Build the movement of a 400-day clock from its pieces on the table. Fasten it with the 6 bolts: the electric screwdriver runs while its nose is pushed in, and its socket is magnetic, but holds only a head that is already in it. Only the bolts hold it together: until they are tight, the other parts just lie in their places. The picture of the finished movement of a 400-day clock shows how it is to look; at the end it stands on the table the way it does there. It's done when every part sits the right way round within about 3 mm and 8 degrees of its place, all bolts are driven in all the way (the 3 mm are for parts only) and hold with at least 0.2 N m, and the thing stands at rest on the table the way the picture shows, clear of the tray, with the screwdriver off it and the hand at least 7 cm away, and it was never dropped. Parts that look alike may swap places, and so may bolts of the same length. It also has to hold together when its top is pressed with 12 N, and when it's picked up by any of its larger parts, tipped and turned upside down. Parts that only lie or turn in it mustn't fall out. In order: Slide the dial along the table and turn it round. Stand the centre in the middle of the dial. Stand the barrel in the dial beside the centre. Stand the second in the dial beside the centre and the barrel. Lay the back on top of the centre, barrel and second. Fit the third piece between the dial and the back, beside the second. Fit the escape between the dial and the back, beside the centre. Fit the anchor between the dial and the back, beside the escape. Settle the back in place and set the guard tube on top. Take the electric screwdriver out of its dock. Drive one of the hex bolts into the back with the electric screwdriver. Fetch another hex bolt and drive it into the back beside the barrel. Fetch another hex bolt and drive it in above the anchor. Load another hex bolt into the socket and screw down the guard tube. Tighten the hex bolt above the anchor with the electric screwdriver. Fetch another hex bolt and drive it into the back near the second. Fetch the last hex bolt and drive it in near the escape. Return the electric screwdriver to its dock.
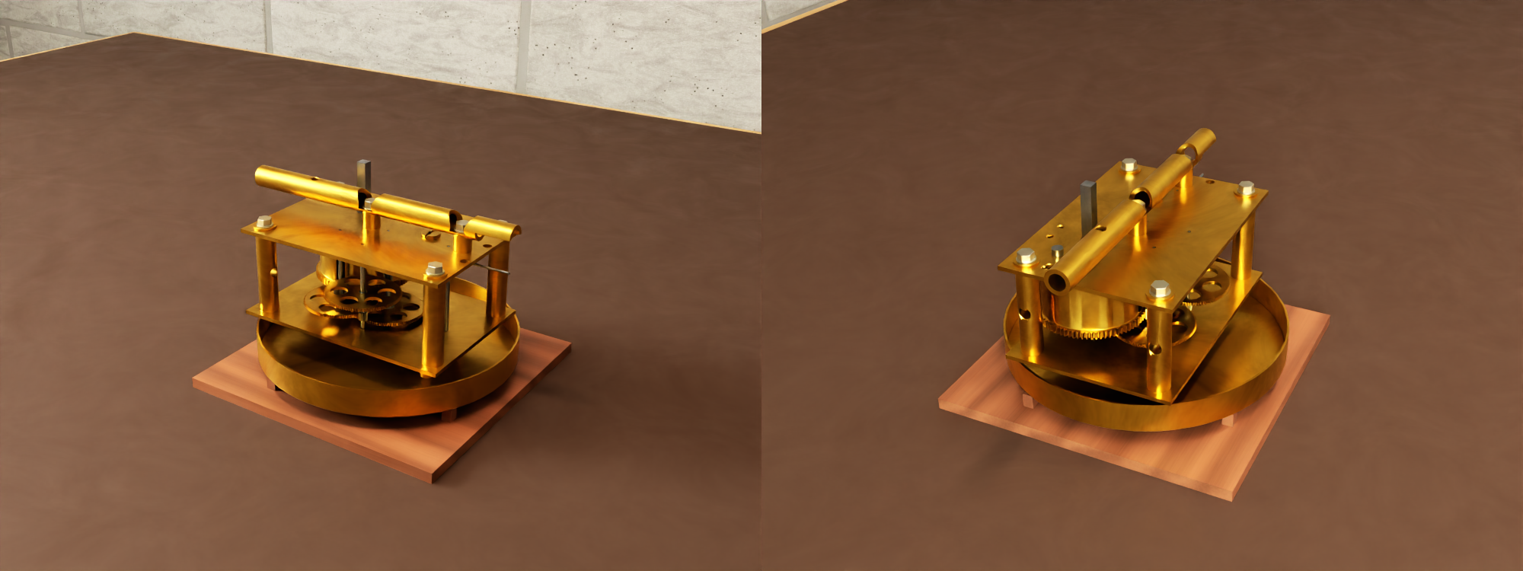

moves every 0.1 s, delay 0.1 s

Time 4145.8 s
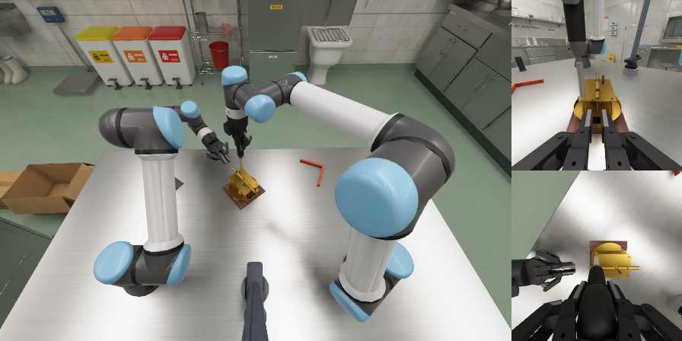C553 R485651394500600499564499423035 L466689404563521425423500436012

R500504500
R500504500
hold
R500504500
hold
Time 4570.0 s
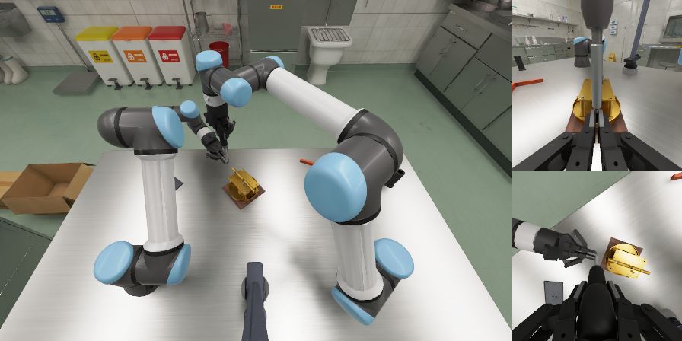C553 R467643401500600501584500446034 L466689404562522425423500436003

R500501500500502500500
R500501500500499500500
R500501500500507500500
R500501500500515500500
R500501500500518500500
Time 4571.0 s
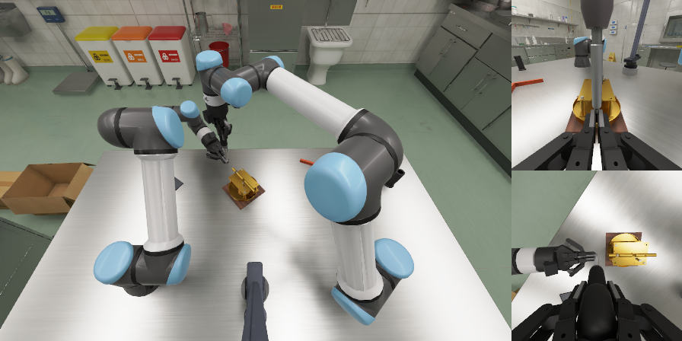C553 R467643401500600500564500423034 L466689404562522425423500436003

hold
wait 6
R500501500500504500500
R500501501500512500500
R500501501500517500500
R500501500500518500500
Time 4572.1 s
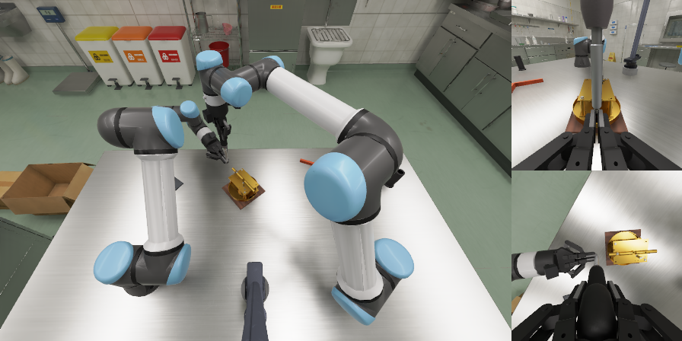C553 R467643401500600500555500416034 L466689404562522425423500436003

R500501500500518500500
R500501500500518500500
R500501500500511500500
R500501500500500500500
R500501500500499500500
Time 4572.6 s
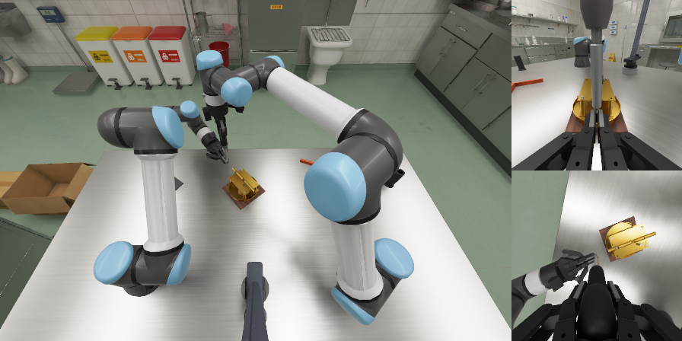C553 R467643401500600500532500405034 L466689404562522425423500436003

R500501500500508500500
R500501500500516500500
R500501500500518500500
R500501499500513500500
R499501499500504500500
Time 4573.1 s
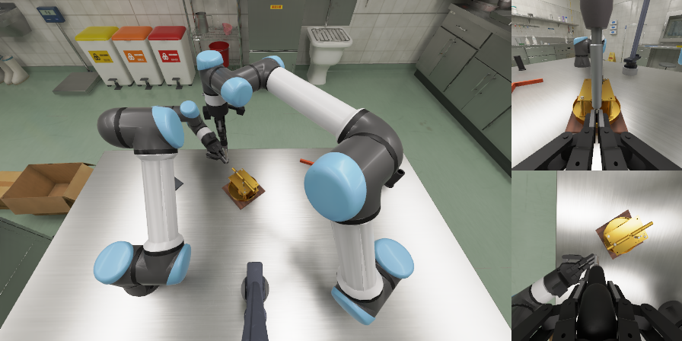C553 R467643401500600500512500401034 L466689404562522425423500436003

hold
R500501500500499500500
hold
hold
hold
hold
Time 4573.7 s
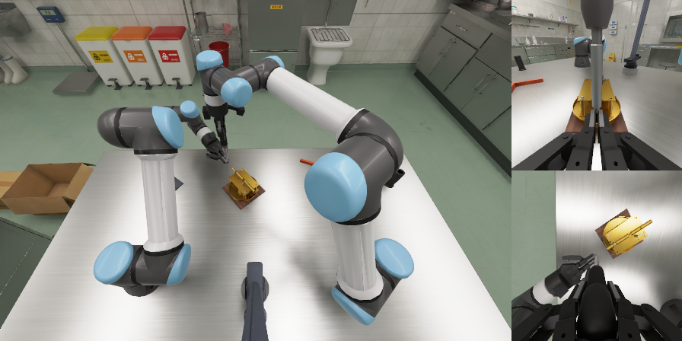C553 R467643401500600500512500401034 L466689404562522425423500436003

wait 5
R500501500500497500500
R499501500500490500500
R499501500500484500500
R500501500500481500500
R500500500500481500500
R500500500500483500500
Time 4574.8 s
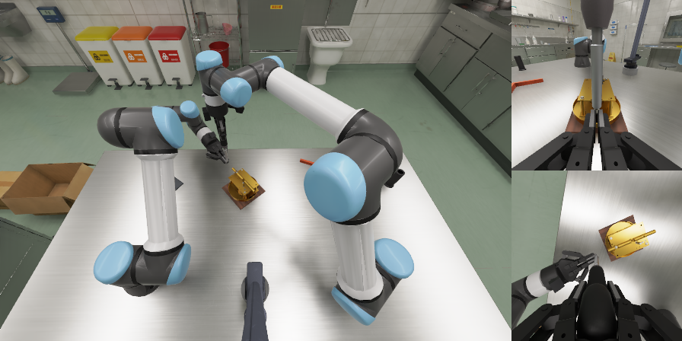C553 R467643401500600500532500405034 L466689404562522425423500436003

R500499500500488500500
R500500500500497500500
hold
R500499500500494500500
R500499500500486500500
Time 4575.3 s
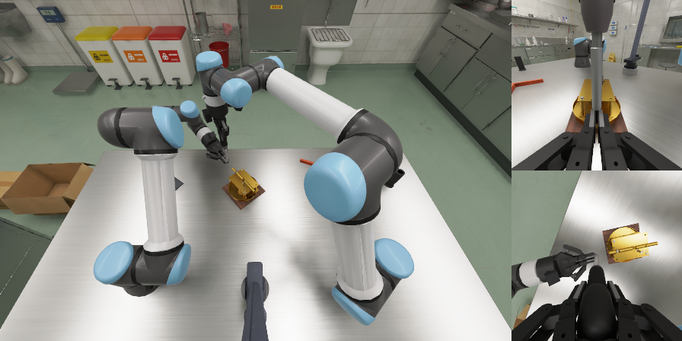C553 R467644401500600500546500411034 L466688404562521425423500436003

R500499500500482500500
R500499500500485500500
R500499500500494500500
R499499500500501500500
hold
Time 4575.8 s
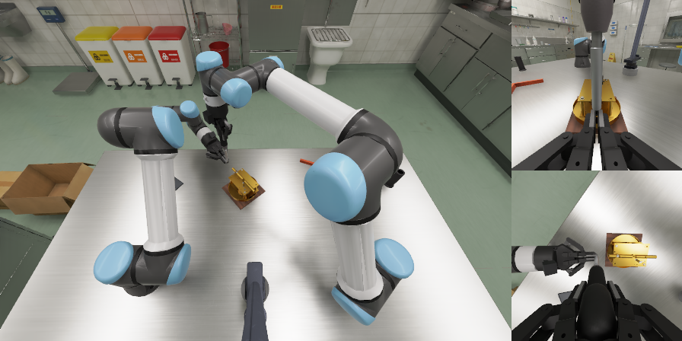C553 R467644401500600500565500424034 L466688404562521425423500436003

hold
hold
R500499500
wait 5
L500501500500500500514
L500501500500500500506
hold
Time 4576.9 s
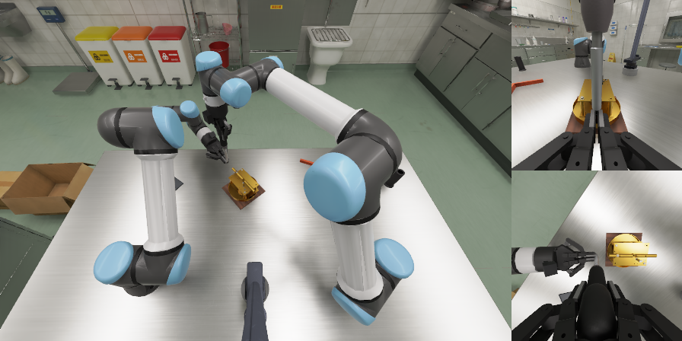C553 R467644401500600500564500423034 L466688404562521425423500436005

hold
hold
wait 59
R501493499
R502482498
R509480490
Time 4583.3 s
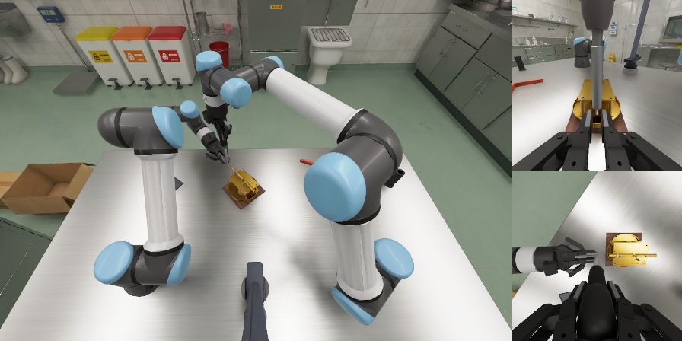C553 R467643401500600500564500423034 L466689404562521425423500436012

R519488479
R525496471
R526498468
R526499467
R525498468
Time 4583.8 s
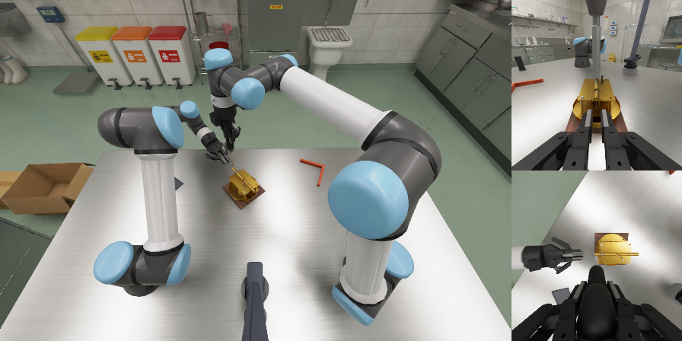C553 R477638389500600501564501423034 L465689404563521425423500436012

R523500472
R519504478
R512510487
R505512495
R501509499
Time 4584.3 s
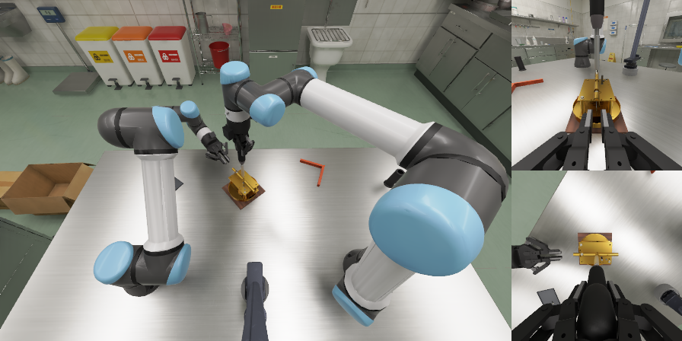C553 R488640376500600501564501423034 L466689404562521425423500436012

R500503500
hold
hold
hold
hold
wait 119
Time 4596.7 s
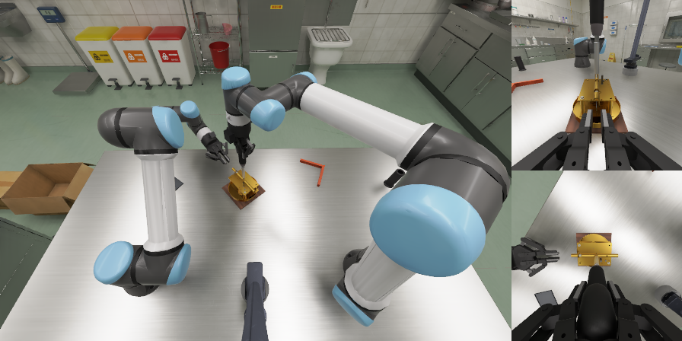C553 R488643376500600500564500423034 L466689404562521425423500436012

hold
hold
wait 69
R499504501
R499510503499500500500
R499509502
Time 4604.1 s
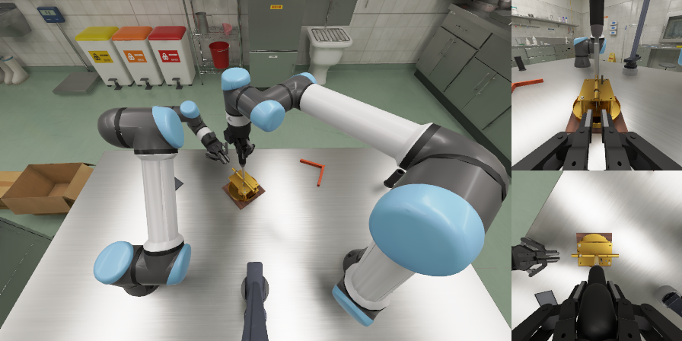C553 R488644376500600500564500423034 L466689404562521425423500436012

R500503501
hold
hold
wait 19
R499500499500500499500
R497500498501500498500
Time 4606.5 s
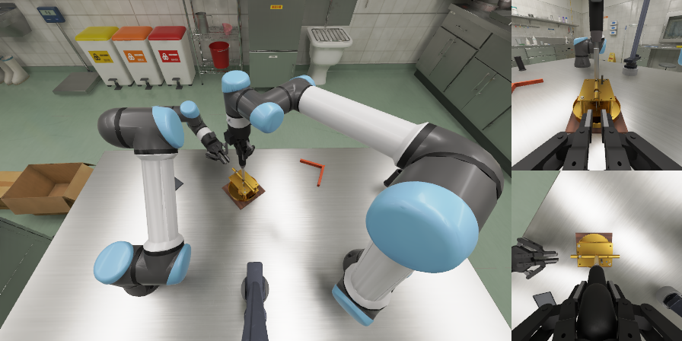C553 R488646377500600500564500423034 L466689404562521425423500436012

hold
hold
hold
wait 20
R500501500
R500503499
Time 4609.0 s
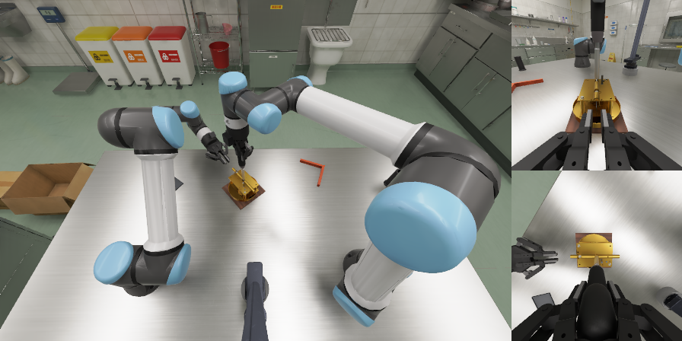C553 R487646376502600500564499423034 L466689404562521425423500436012

R500503499
R500502500
R500501500
R500502500
R500501501
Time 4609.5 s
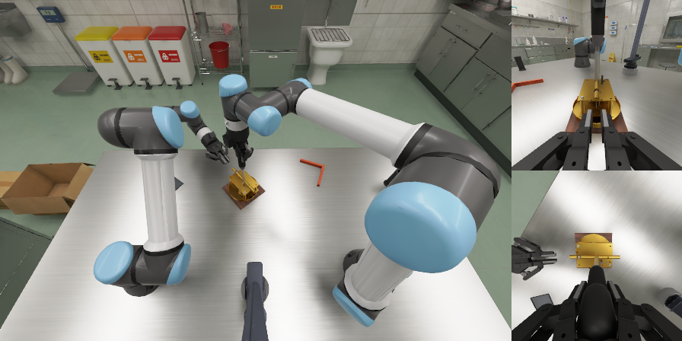C553 R487648376502600500564499423034 L466689404562521425423500436012

R500501501
hold
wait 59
R500501500
R500502500
R500503500
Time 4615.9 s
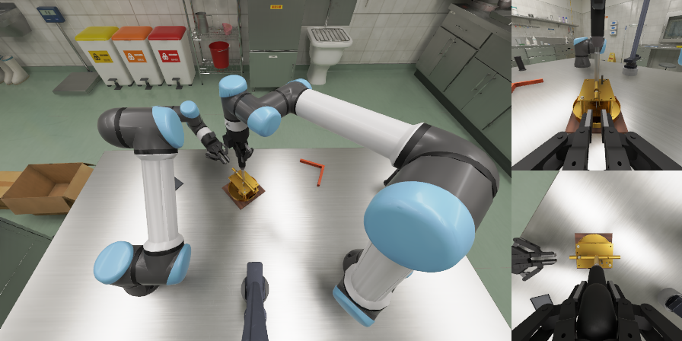C553 R487649376502600500564499423034 L466689404562521425423500436012

R500504500
hold
R500503500
R500504500
hold
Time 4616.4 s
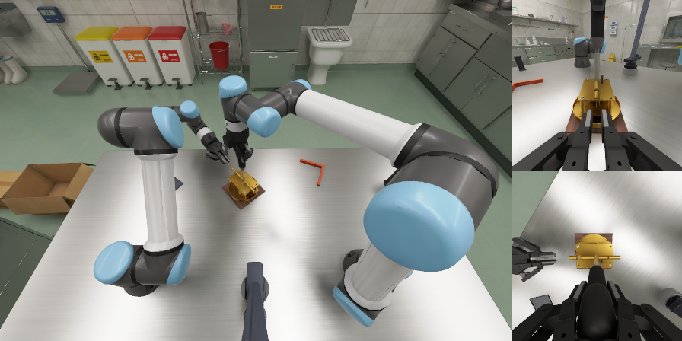C553 R487649376502600500564499423034 L466689404562521425423500436012

hold
R500504500
hold
hold
R501504500
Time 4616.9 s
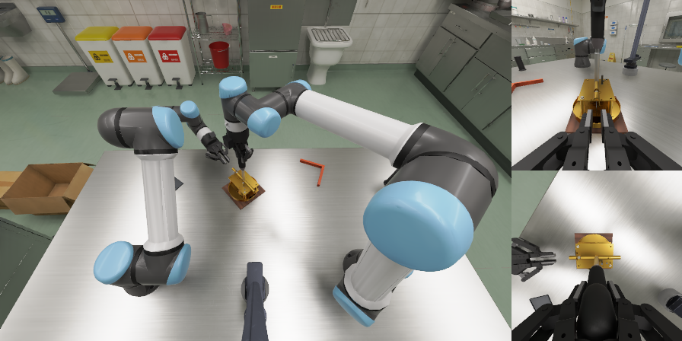C553 R487650376502600500564499423034 L466689404562521425423500436012

hold
hold
R500504499
hold
hold
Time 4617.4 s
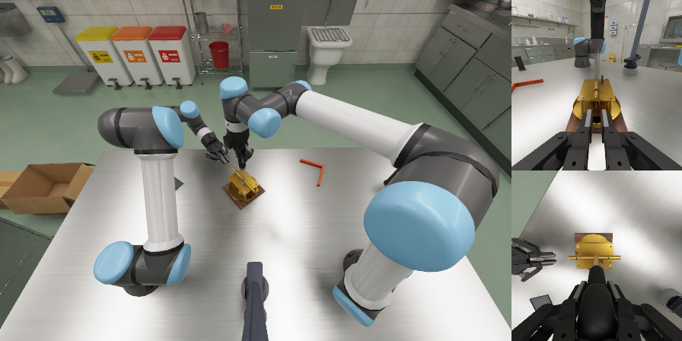C553 R487650376502600501564499423034 L466689404562521425423500436012

R500504500
hold
R500504500
hold
R500505500
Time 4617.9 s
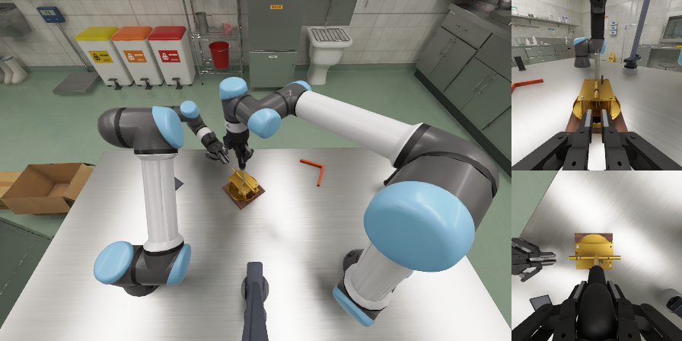C553 R487650376502600501564499423034 L466689404562521425423500436012

hold
hold
hold
hold
hold
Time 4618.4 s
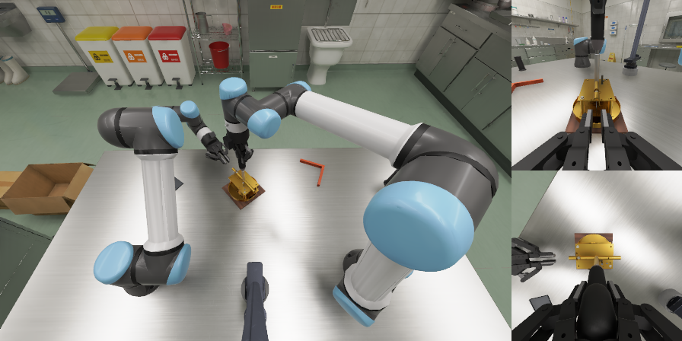C553 R487650376502600500564499423034 L466689404562521425423500436012

hold
R500504500
hold
R500505500
hold
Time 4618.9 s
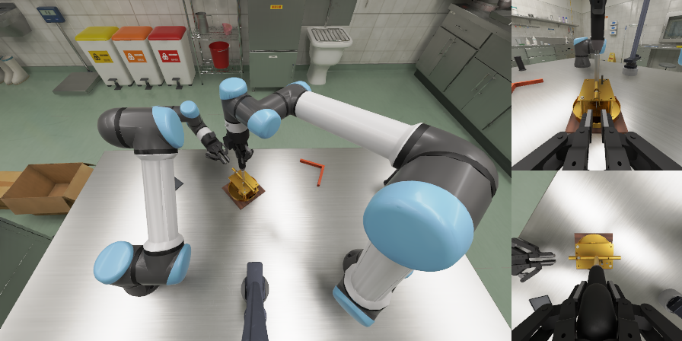C553 R487650376502600500564499423034 L466689404562521425423500436012

hold
hold
hold
hold
hold
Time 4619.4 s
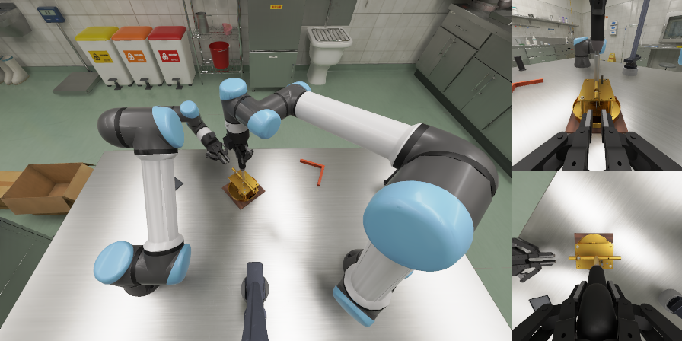C553 R487651376502600500564499423034 L466689404562521425423500436012

R500504500
hold
hold
hold
hold
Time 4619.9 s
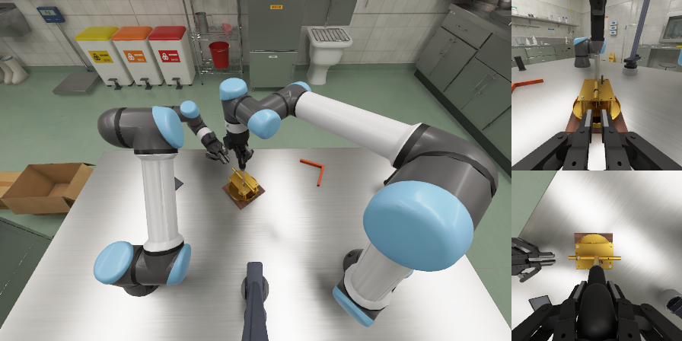C553 R487651376502600500564499423034 L466689404562521425423500436012

hold
hold
hold
hold
hold
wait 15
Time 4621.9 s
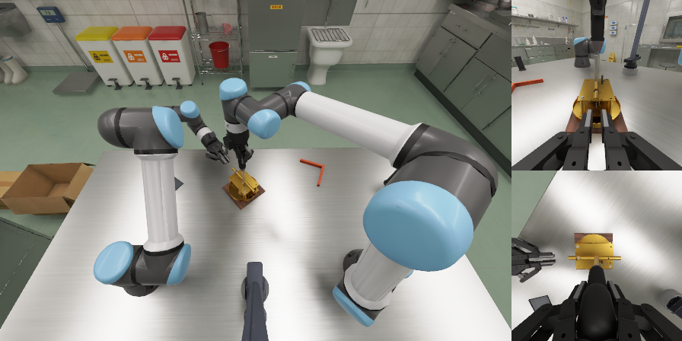C553 R487651376502600500564499423034 L466689404562521425423500436012

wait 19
R500503500
R501500500
R501498500
R500496500
R500495500
R500492500
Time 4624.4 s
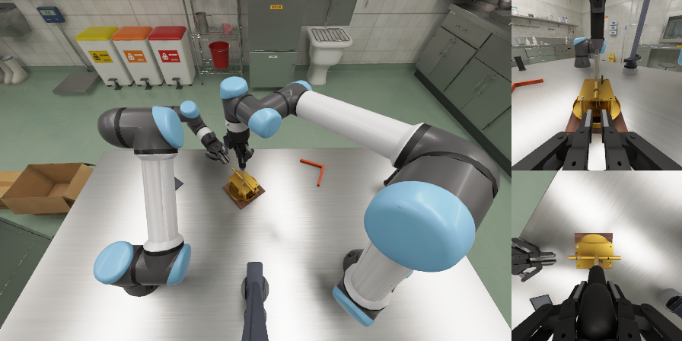C553 R487650376502600500564499423034 L466689404562521425423500436012

R500492500
hold
hold
hold
hold
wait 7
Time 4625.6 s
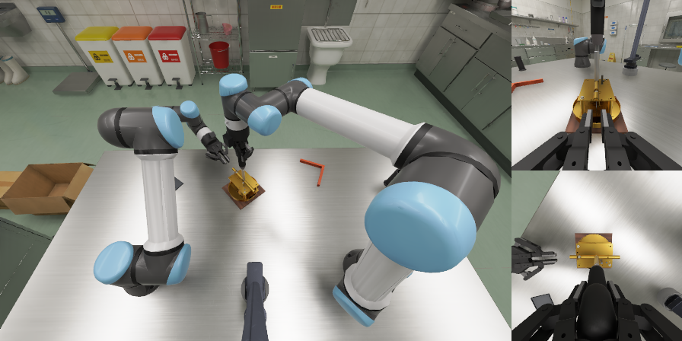C553 R487648376502600500564499423034 L466689404562521425423500436012

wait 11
R500498500
R499491501
R497484504
R491486512
R485494520500500501500
R483500522
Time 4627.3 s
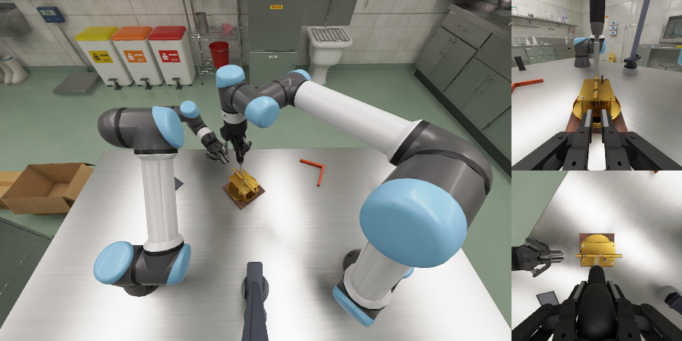C553 R485643380502600501564500423034 L466689404562521425423500436012

R484500520
R489504513
R495508505
R499506500
R500502499
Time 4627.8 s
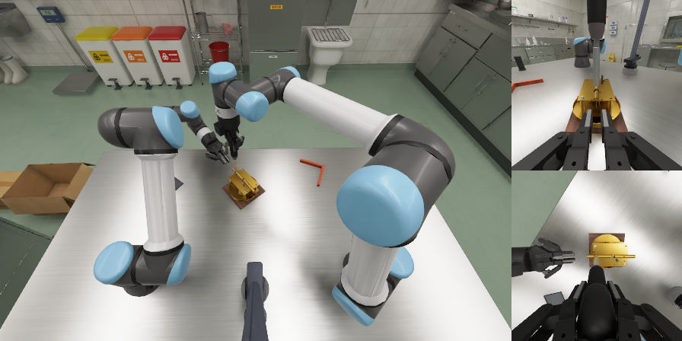C553 R479645387501600500564500423034 L466689404562521425423500436012

R500499500
hold
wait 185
R501501500500500501500
R502504500
R503504500500500502500
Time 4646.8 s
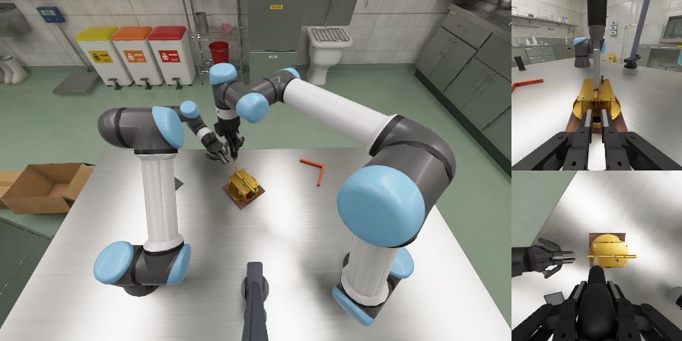C553 R479646387500600501564500423034 L466689404562521425423500436012

R502502500
hold
hold
hold
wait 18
R499499501500500499500
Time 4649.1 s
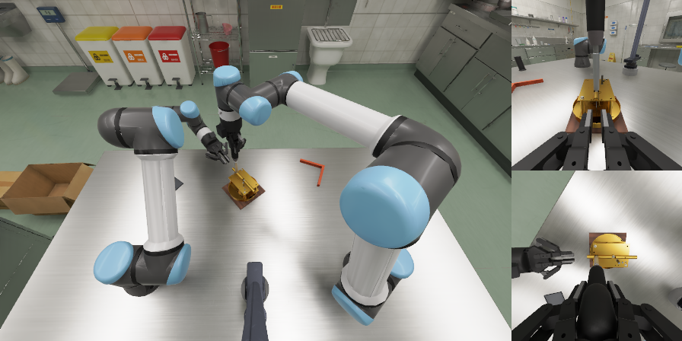C553 R480647387499600501564501423034 L466689404562521425423500436012

R498499501499500498500
R497499500499500498500
R498499500
hold
hold
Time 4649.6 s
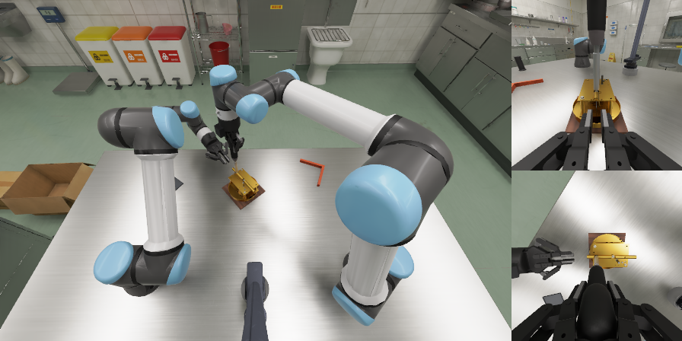C553 R479647387501600500564499423034 L466689404562521425423500436012

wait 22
R501499500
R503499499501500502500
hold
hold
R500500500
hold
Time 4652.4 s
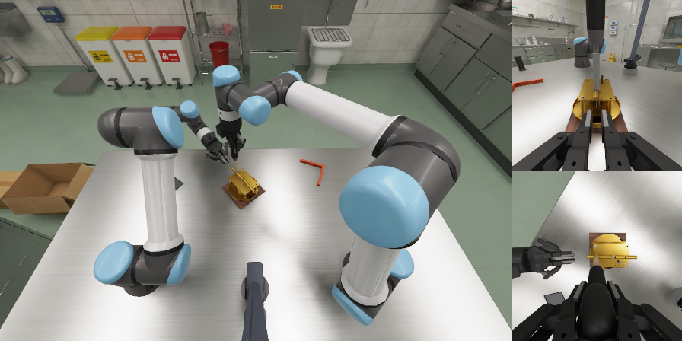C553 R480647387499600501564501423034 L466689404562521425423500436012

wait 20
R500500500
R500501500
R500502500
hold
R500501500
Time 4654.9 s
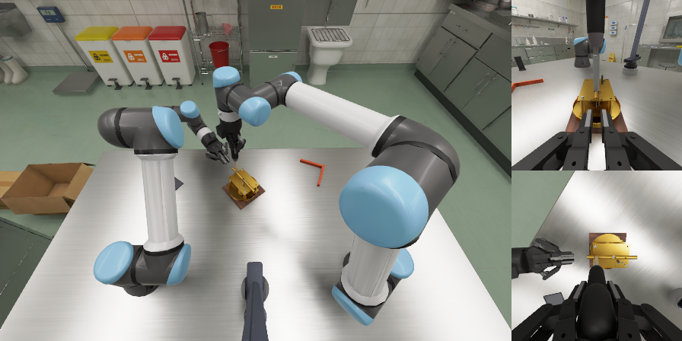C553 R480648387499600501564501423034 L466689404562521425423500436012

R500501500
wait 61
R500501500
R500503501
hold
R500504500
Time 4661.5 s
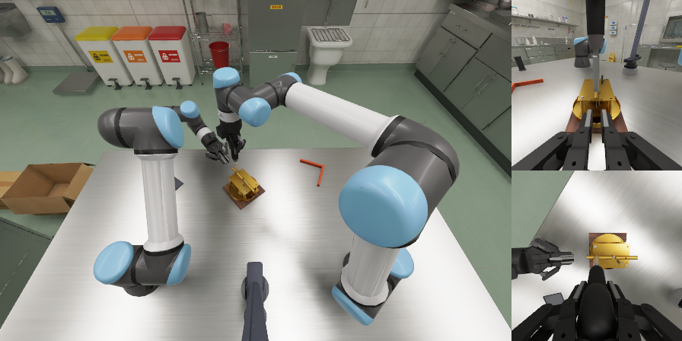C553 R480649387499600500564501423034 L466689404562521425423500436012

hold
hold
R500504500
hold
R500503500
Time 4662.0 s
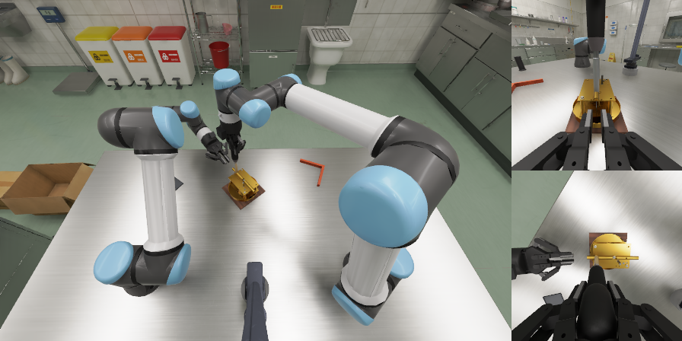C553 R480650387499600501564501423034 L466689404562521425423500436012

hold
R500504500
hold
R500504500
hold
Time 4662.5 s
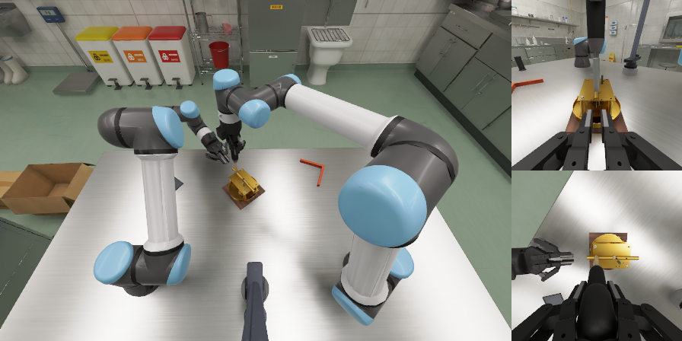C553 R479650387499600501564501423034 L466689404562521425423500436012

R501504500
R501504500
R500504500
R500504500
hold
